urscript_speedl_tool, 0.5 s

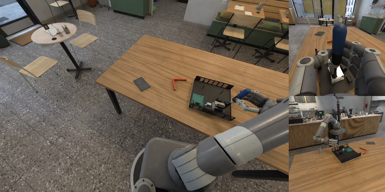R 606 588 380, -70 18 69, 70 -2 71, 25, tips 0 -24 175, 30 24 177, 0 25 177, -30 24 178. Base. Head 12 56. Camera 787, 0 83 56, 100 0 0

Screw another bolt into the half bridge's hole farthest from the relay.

speedl(in_tool([0.009, 0.000, 0.000, 0.00, 0.00, 0.00]), a=5)
rq_move(238)
set_thumb([0.000, 0.000, 0.000])
set_index([0.000, 0.000, 0.000])
set_middle([0.000, 0.000, 0.000])
set_ring([0.000, -0.002, -0.001])
set_base([0.000, 0.000, 0.000])
set_head([0.00, 0.00])
